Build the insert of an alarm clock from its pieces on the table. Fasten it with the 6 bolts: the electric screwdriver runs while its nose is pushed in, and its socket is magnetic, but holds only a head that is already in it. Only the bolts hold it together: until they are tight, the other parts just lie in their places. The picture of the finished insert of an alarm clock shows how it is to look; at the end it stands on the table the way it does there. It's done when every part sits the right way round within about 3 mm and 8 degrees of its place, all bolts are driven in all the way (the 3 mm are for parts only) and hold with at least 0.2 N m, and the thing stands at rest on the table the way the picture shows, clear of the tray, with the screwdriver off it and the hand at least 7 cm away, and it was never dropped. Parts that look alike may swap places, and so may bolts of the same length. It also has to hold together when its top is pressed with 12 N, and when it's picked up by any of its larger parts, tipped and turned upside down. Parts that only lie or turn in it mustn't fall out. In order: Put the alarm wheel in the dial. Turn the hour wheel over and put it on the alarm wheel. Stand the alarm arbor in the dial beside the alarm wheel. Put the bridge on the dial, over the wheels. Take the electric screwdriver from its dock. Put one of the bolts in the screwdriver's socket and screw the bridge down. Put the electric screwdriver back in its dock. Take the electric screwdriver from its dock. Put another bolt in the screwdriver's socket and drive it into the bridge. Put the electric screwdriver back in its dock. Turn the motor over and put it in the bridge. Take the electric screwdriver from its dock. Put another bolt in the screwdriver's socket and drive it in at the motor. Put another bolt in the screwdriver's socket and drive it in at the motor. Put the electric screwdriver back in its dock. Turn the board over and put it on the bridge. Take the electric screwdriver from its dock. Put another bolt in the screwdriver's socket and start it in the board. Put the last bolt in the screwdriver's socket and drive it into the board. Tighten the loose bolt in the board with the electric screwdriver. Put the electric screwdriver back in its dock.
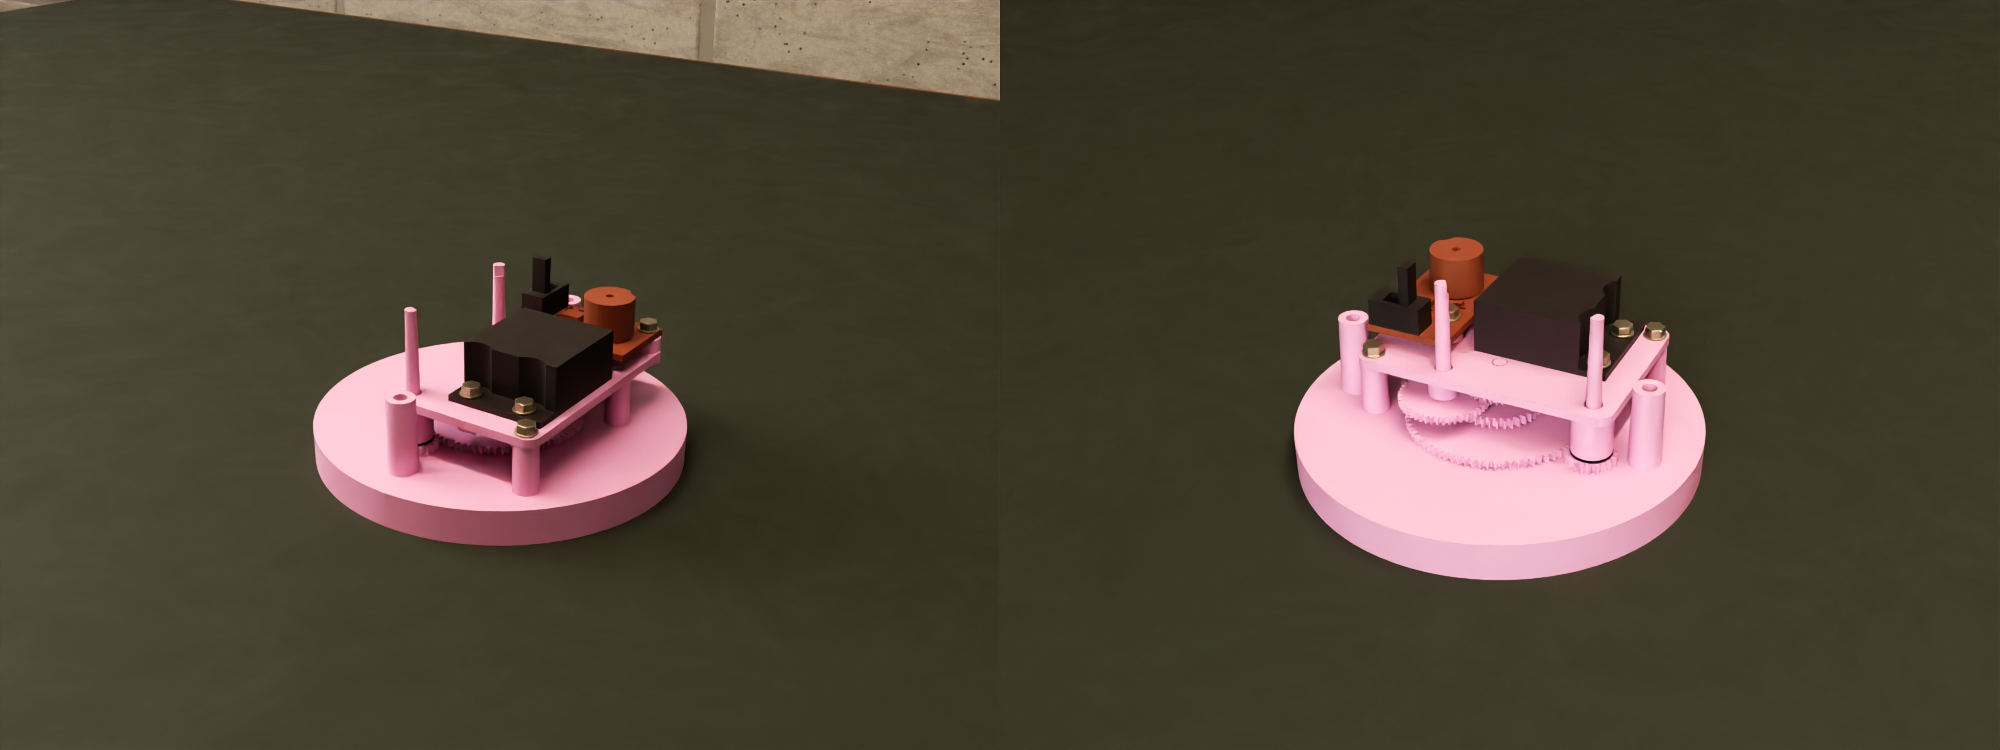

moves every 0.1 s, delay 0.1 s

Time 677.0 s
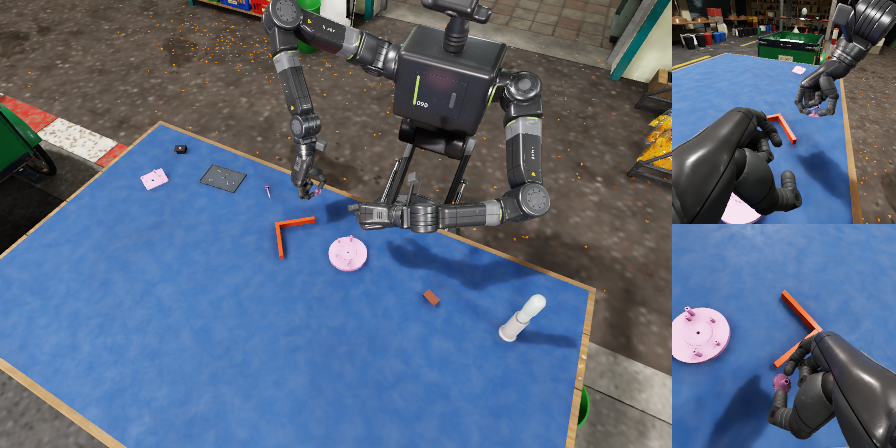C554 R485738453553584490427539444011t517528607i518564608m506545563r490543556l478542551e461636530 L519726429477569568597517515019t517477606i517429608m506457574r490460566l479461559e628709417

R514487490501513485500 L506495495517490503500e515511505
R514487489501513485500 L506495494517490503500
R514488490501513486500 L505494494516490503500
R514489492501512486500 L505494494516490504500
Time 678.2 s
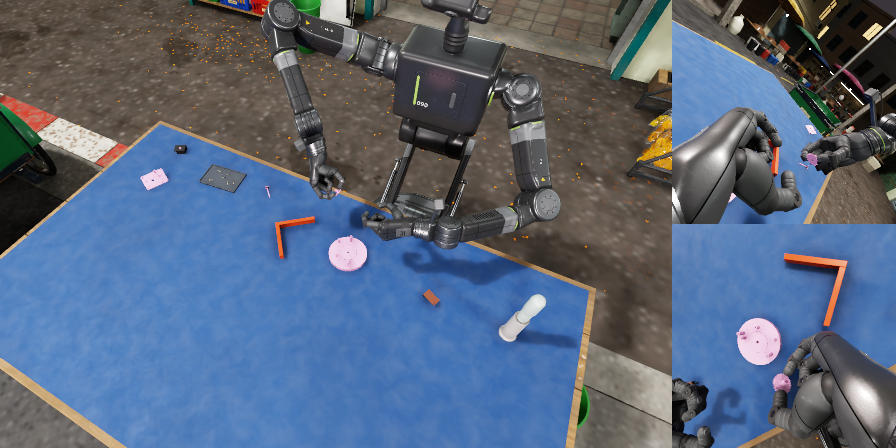C554 R502722440578541452447583485011t517528607i518564608m506545563r490543556l478542551e460640531 L523718422438508578578500562019t517477606i517429608m506457574r490460566l479461559e645724426

R515488491501512485500 L505495497516491504500
R514488492501513486500 L502495500514492503500
R514489492501513486500 L497495505510494502500
R515489492501512486500 L491495510507496501500e498498498
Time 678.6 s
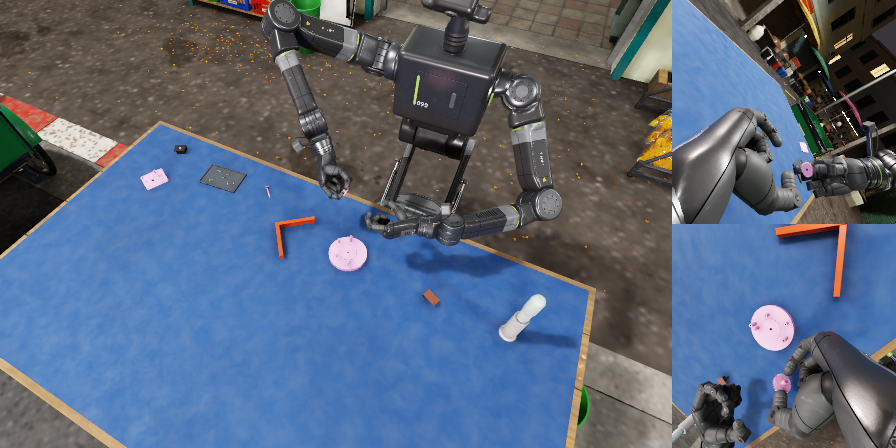C554 R508717435574526438463593494011t517528607i518564608m506545563r490543556l478542551e460639529 L523715421429490570571490570019t517477606i517429608m506457574r490460566l479461559e648727430

R515490492501511487500 L485496516
R514491493500510489500 L482495518501499501500
R510492495500508492500 L484495517
R506494497500505495500 L489495512
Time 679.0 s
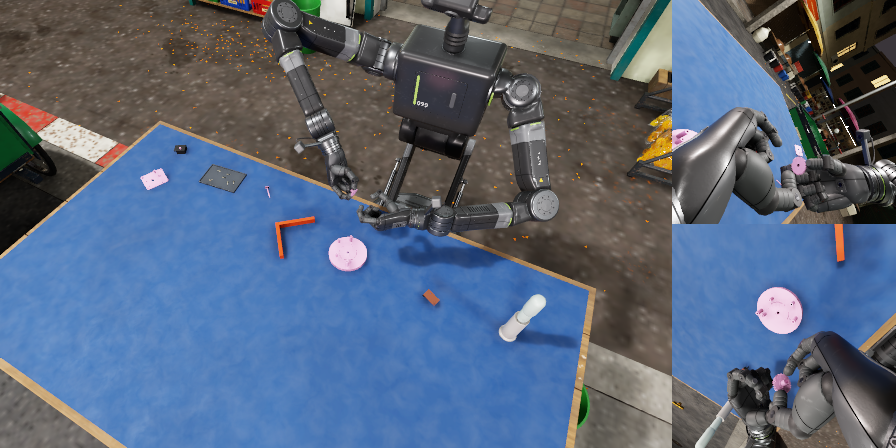C554 R512714432568515428478598499011t517528607i518564608m506545563r490543556l478542551e462637525 L517714428428487568570488571019t517477606i517429608m506457574r490460566l479461559e644725428

L495496507
L499498503
hold
R501499501500500500500
hold
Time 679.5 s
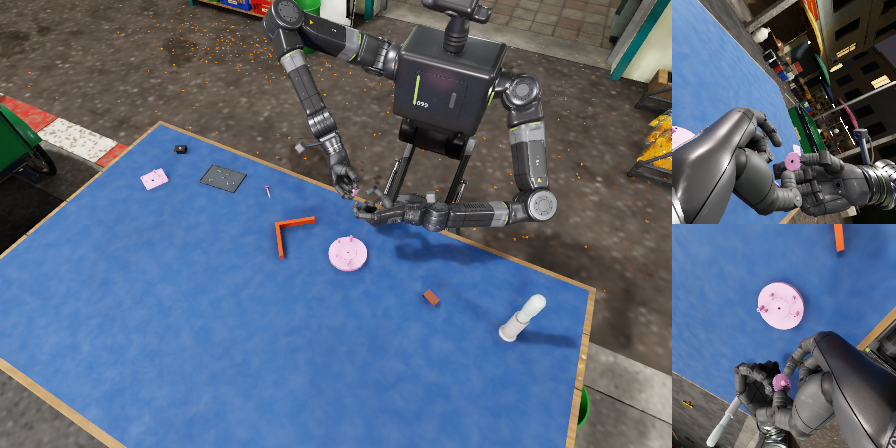C554 R513713431567513427480598500011t517528607i518564608m506545563r490543556l478542551e462637525 L515713429428488568570488571019t517477606i517429608m506457574r490460566l479461559e643724427

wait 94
L499499502501499501500
L498499503502499502500
L497500504503498502500
L496500503503498502500
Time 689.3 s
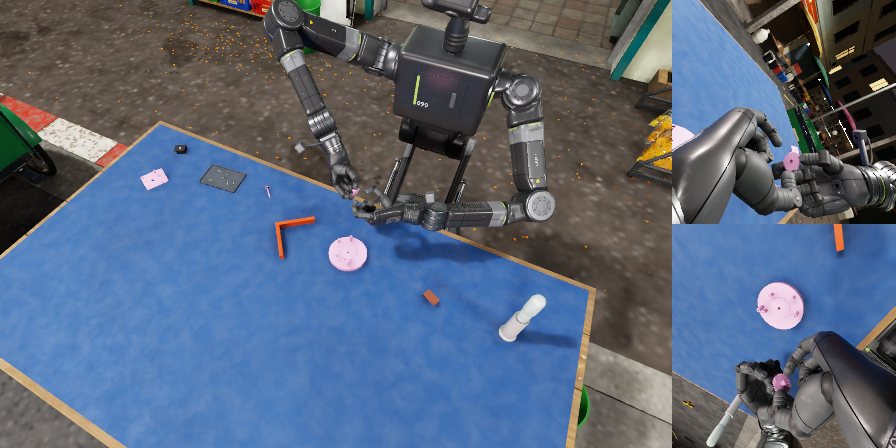C554 R513713431567513427480598500011t517528607i518564608m506545563r490543556l478542551e462637525 L514713430427484567569487572019t517477606i517429608m506457574r490460566l479461559e642726428

L496499505502499502500
L496498504
L496498505501500501500
L496499505
